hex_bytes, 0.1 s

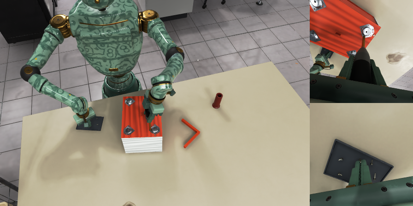R -410 1204 700, 0 100 0, -82 0 -58, 2. L -44 895 562, -29 95 -10, 32 0 -95, 36. Base. Camera 1219, -1 82 58, 100 2 0

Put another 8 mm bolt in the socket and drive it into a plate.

800800800800800800F827FB7FB7E7800800800C2F800800800
